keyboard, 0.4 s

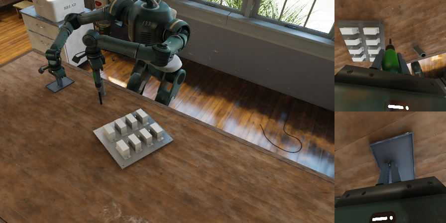R -605 1076 1356, 0 100 0, -78 0 63, 8. L -291 800 1067, 0 100 0, -42 0 91, 35. Base. Camera 1091, 4 68 73, 100 -5 0

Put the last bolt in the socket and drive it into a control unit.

L> a8 f5 w16 x34
